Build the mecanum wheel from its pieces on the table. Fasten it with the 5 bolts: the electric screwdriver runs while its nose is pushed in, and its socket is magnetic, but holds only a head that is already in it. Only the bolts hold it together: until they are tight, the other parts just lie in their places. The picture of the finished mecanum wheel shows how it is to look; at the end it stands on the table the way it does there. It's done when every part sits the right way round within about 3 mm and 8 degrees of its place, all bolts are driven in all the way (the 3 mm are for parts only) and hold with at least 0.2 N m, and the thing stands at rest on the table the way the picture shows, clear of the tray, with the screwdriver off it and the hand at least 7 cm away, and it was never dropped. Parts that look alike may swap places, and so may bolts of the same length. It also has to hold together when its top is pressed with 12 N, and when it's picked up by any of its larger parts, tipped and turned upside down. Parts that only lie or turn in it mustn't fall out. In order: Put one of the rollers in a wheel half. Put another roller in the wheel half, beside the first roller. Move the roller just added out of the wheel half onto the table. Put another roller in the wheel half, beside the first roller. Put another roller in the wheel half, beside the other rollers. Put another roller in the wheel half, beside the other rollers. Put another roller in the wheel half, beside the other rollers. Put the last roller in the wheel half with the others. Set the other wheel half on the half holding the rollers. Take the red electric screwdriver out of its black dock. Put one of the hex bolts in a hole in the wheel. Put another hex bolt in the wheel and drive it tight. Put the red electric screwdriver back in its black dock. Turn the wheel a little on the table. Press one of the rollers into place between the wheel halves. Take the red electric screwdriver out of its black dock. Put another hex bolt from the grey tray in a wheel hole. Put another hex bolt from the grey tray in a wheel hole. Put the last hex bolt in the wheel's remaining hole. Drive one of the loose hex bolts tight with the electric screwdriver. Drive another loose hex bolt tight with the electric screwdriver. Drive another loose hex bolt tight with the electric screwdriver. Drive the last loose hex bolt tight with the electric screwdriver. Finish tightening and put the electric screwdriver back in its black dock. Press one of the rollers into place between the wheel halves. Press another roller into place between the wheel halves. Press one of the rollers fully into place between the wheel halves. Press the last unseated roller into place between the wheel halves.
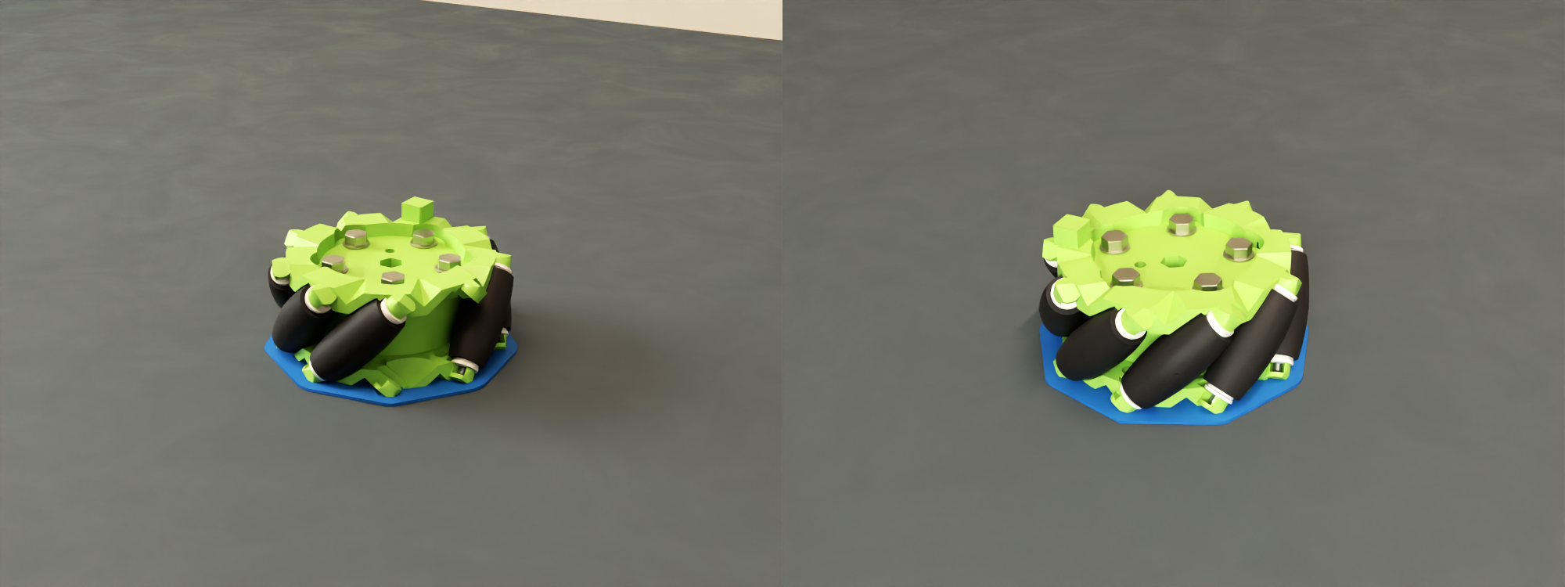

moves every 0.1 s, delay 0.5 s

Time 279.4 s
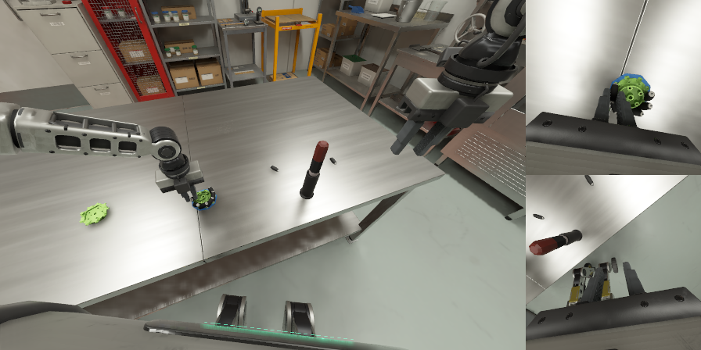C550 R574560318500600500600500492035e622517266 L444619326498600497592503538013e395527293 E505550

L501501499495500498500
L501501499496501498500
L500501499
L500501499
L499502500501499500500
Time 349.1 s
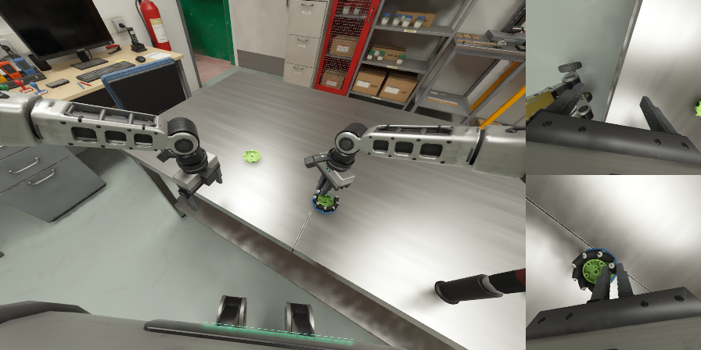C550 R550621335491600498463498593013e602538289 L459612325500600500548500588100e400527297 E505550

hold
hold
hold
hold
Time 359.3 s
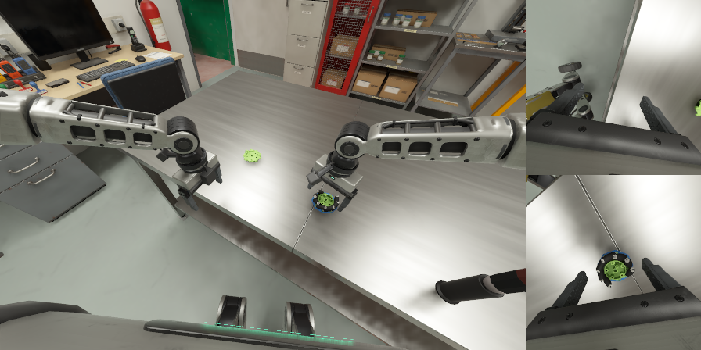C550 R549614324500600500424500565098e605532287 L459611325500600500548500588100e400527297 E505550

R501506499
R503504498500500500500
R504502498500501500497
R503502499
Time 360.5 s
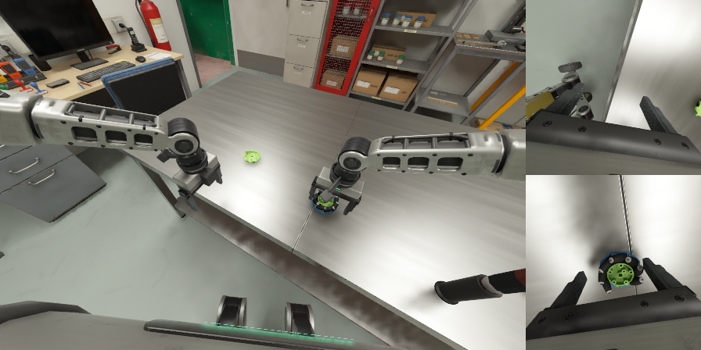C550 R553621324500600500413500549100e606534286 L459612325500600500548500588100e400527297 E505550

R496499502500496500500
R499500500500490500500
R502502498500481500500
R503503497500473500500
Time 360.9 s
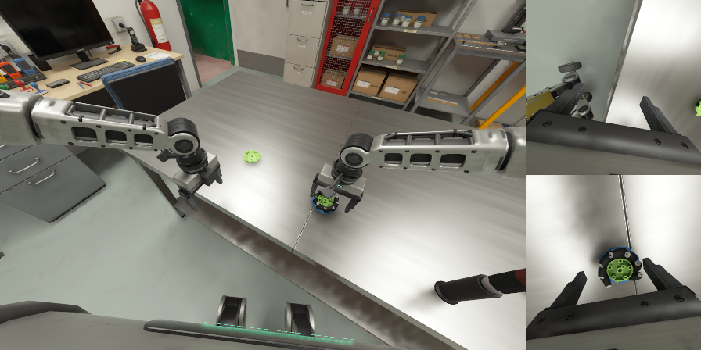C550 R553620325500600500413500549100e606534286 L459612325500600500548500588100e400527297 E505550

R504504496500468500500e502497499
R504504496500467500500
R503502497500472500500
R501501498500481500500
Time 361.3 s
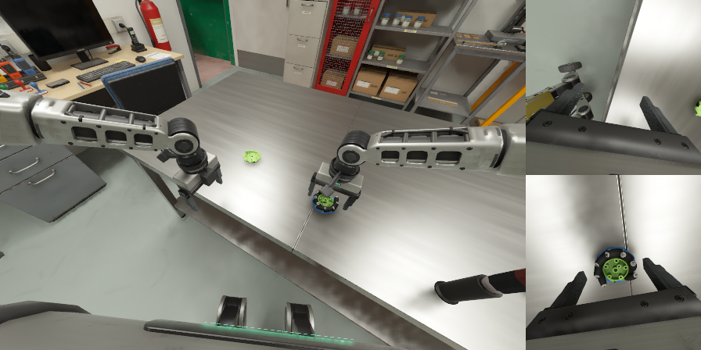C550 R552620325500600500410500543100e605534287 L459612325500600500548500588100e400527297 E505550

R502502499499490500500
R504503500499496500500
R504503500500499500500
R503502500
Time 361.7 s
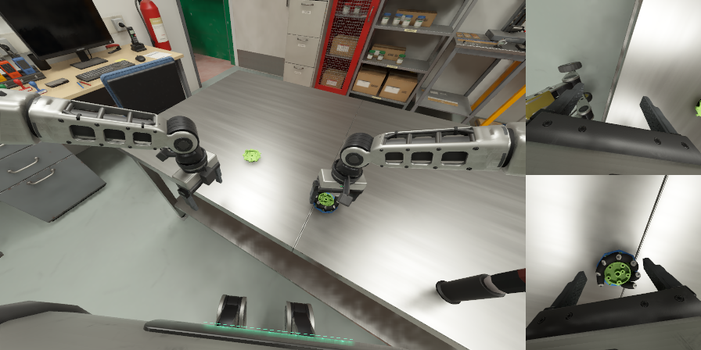C550 R554620324500600500400500500100e606532286 L459611325500600500548500588100e400526297 E505550

R502499503
R502495507
R501494507
R501496504
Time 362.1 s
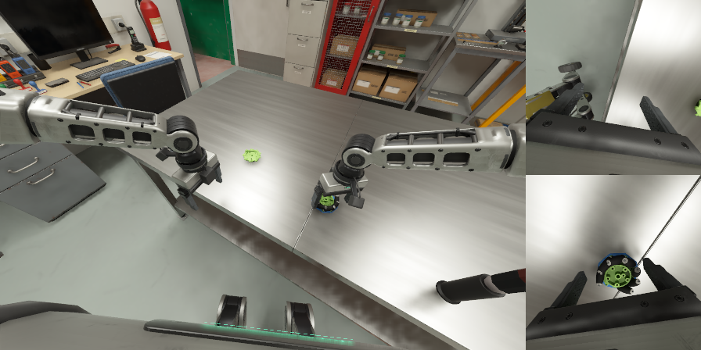C550 R555621324500600499402500481100e607533286 L459611325500600500548500588100e400526297 E505550

R499498501
R497497501
R495497500
R494498500
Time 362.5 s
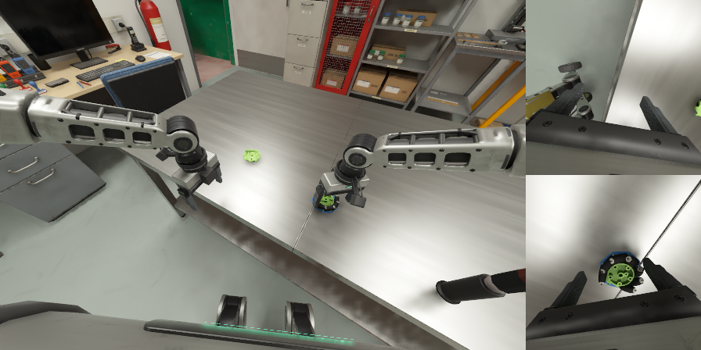C550 R556620325500600500402500481101e607532286 L459611325500600500548500588100e400526297 E505550

R495497499
R497493498
R500487494
R501483489
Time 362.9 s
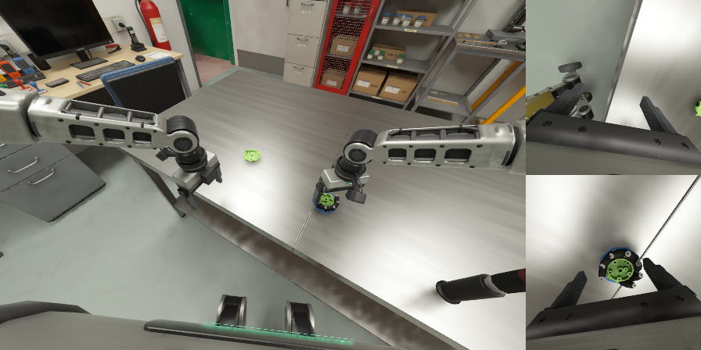C550 R555619326500600500402500481100e606532286 L459611325500600500548500588100e400526297 E505550

R501485487
R501490489e506491495
R500495493
R500499497
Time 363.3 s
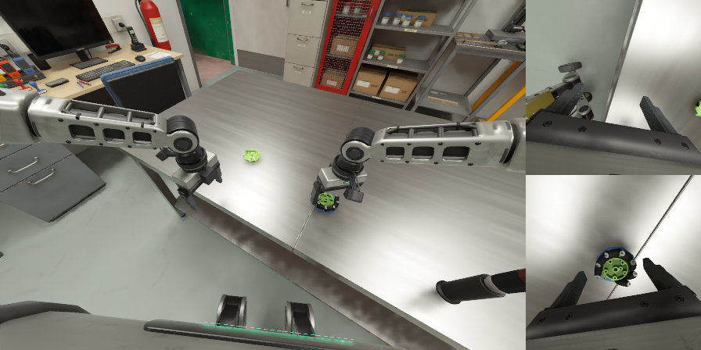C550 R553617325500600500402500481100e606531287 L459611325500600500548500588100e400526297 E505550

hold
hold
hold
hold
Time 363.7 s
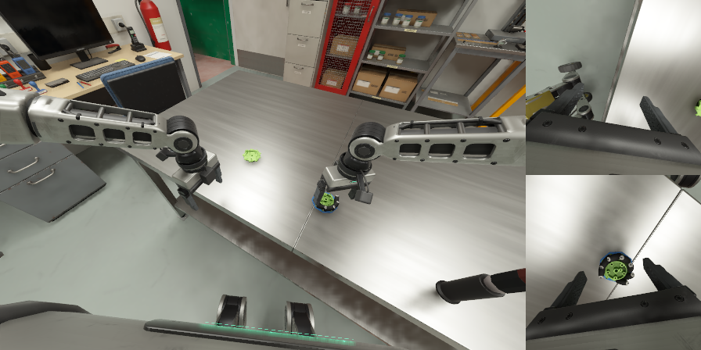C550 R554612321500600500402500481100e609528284 L459611325500600500548500588100e400527297 E505550

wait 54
R500500500500504500500
R501501501500510500500
R501501502500519500500
R501502502500529500500
R501502503500536500500
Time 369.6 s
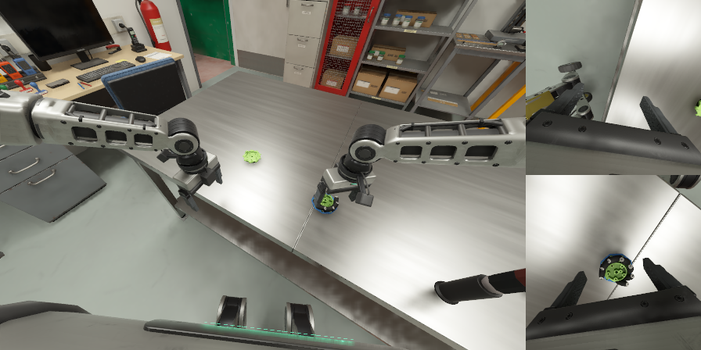C550 R554612320500600500402500481100e609528284 L459612325500600500548500588100e400527297 E505550

R502502503500538500500
R502502503500539500500e500500500
R502502503500540500500
R501501503500540500500
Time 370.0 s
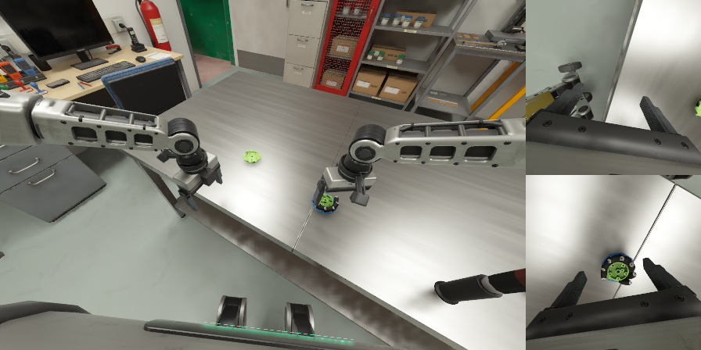C550 R554612320500600500400500497100e609529284 L459612325500600500548500588100e400527297 E505550

R501502502500539500500
R501502503500539500500e499501501
R502502503500539500500 Le499503499
R502502503500540500500
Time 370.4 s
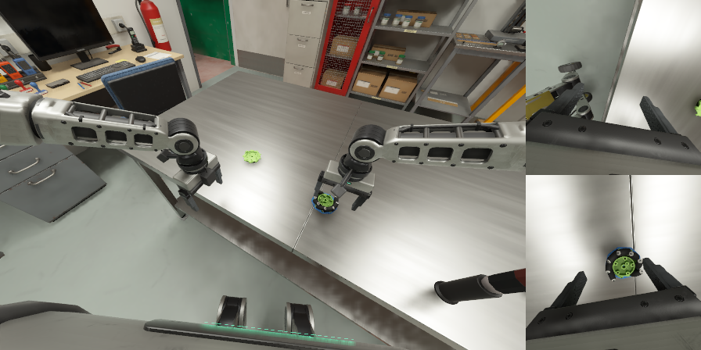C550 R555614322500600500417500556100e609531284 L459613325500600500548500588100e400527297 E505550

R502502502500540500500e500502500
R501501503500539500500
R501502503500539500500
R501504502500538500500
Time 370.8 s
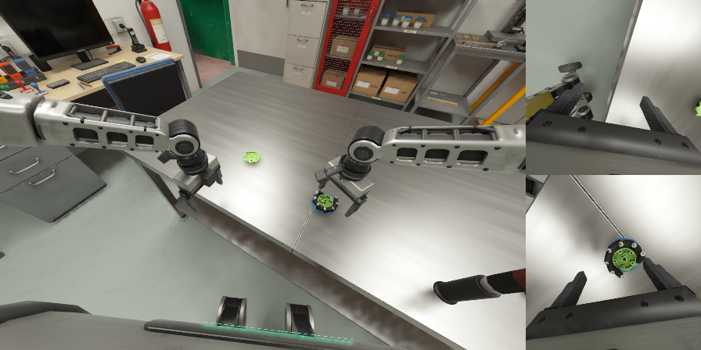C550 R555615323500600500455500589100e609532283 L459613325500600500548500588100e400527297 E505550

R501504502500535500500
R501508502500526500500e498503502
R501514502500515500500
R501514501500507500500
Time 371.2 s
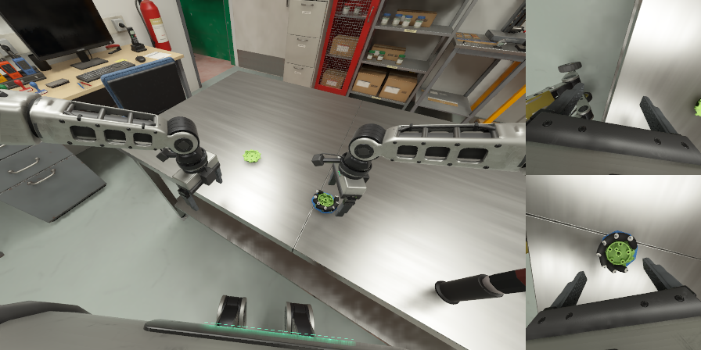C550 R556614324500600500520500598100e609532284 L459612325500600500548500588100e400527297 E505550

R501511500
R501508501
R501506502500500500500
R502504502
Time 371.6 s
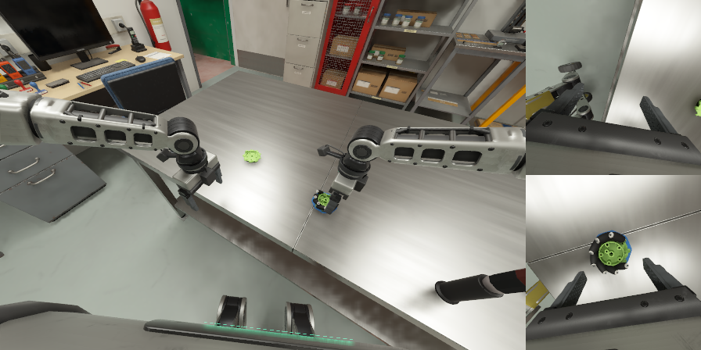C550 R556616325500600500558500581100e609534284 L459612325500600500548500588100e400527297 E505550

hold
R500498503
R497493507
R497492507
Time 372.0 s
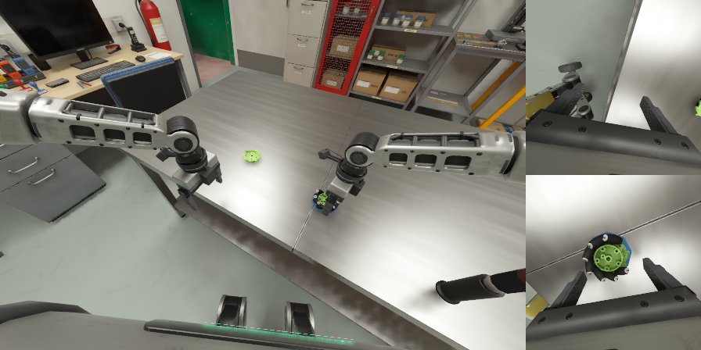C550 R557621325500600500563500577100e608536284 L459611325500600500548500588100e400527297 E505550

R498496504
R498498501
R497497499
R496497497
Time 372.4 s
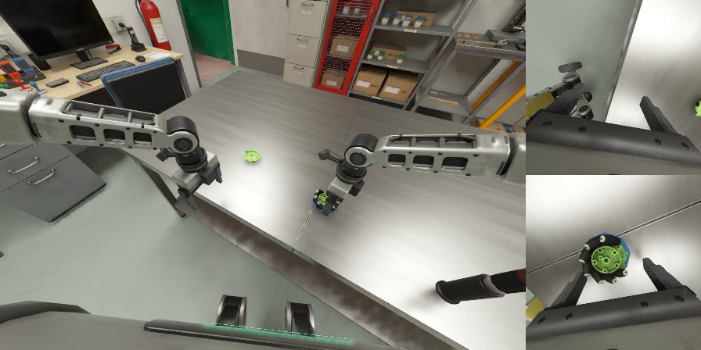C550 R557622326500600500564500577100e608536285 L459611325500600500548500588100e400527297 E505550

R496498495
R497497496
R498494499
R496490502
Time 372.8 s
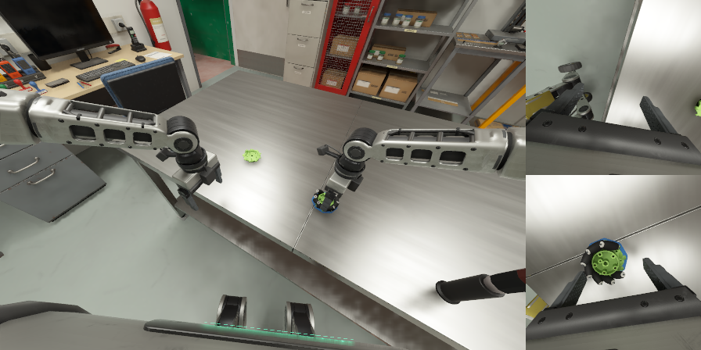C550 R556619328500600500563500577100e607535286 L459611325500600500548500588100e400527297 E505550

R492487506
R487487509
R483489512
R485492511
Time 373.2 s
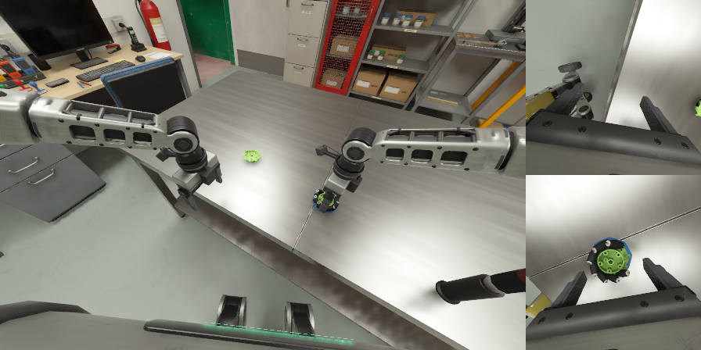C550 R555618327500600500563500577100e607535286 L459611325500600500548500588100e400527297 E505550

R489495508e489496508
R494497505
hold
R499502500
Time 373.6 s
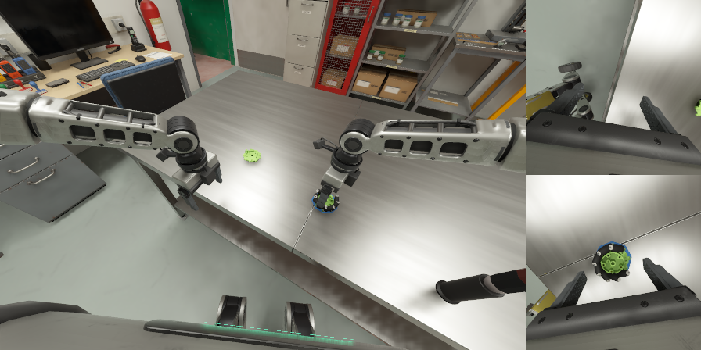C550 R551613329500600500563500577100e605533287 L459611325500600500548500588100e400527297 E505550

hold
hold
hold
hold
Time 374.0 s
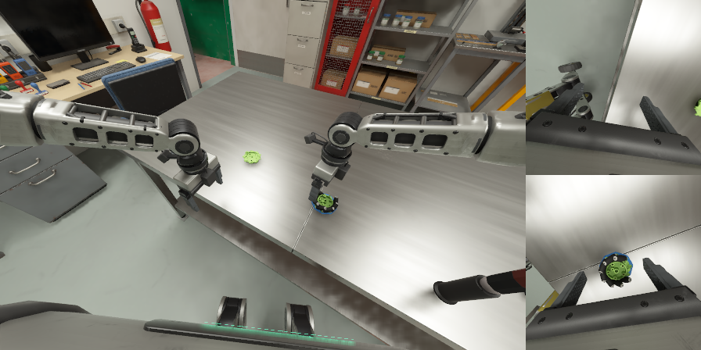C550 R546613333500600500563500577100e600534291 L459613325500600500548500588100e400528297 E505550

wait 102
R500499500
R501497500
R503494499500499500495
R510491496499497499500
R518489492498494497492
R528489489497490496493
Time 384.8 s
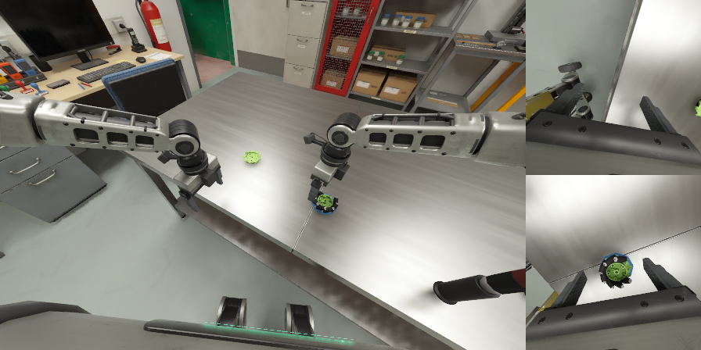C550 R546613333500600500563500577100e600534291 L459613325500600500548500588100e400528297 E505550

R537490485496487495492
R544491482496485494491
R546491482497484493492e523489477
R547491482497483493492 Le499504499
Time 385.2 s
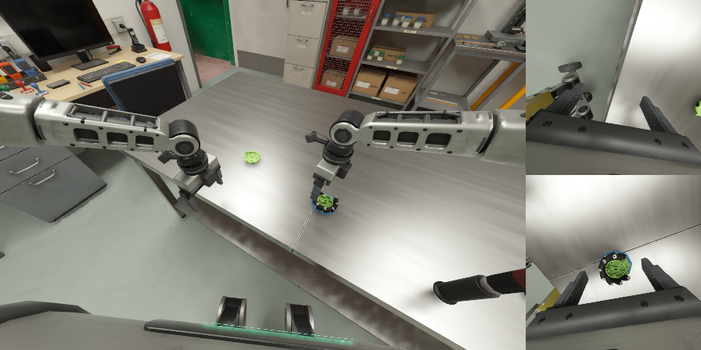C550 R549610331501600499561500579091e603532289 L459613325500600500548500588100e400528297 E505550

R547489483497483493492
R547490482497484492492
R547490483498484492492
R547491482499484492491
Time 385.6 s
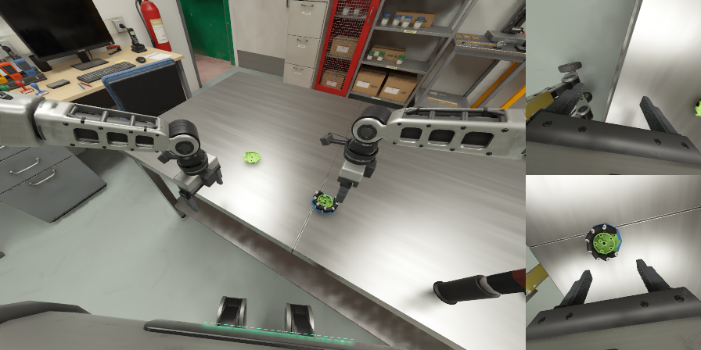C550 R563606326508600496547500588079e610529283 L459613325500600500548500588100e400528297 E505550

R546492482499484492492
R546491483499483492492
R546491483500483492492
R546491482501484492492
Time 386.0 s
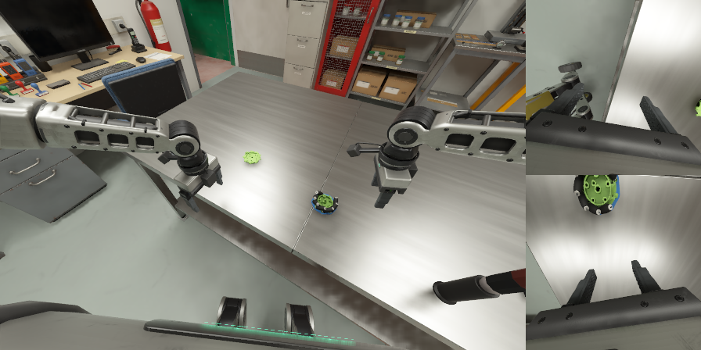C550 R583602318520598496523500597063e620526271 L459614325500600500548500588100e400529297 E505550

R546492482501484492492
R545494481501484492500
R544497480502483492500e502516445
R543499478502483493500 Le500500500
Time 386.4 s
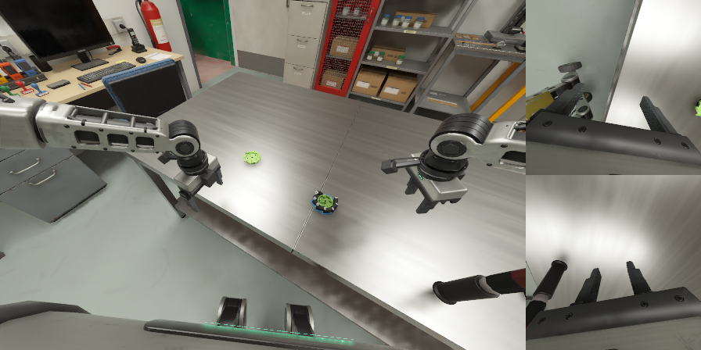C550 R603598311531595501499500600046e628526255 L459614325501600500548500588100e400529297 E505550

R541500476503484493500e491519442
R538503475503484493500
R535508474503483493500e482517445
R531511471504483493500
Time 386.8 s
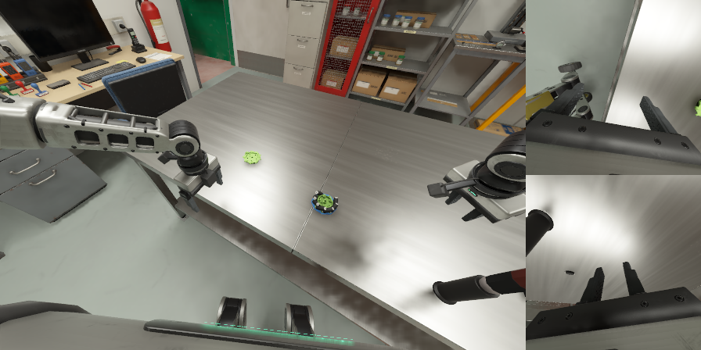C550 R623595303540591511475500597035e632529234 L459614325501600500548500588100e400529297 E505550

R526517467505484494500
R523521465505484494500e472501455
R521522466505483494500
R519522466506483495500
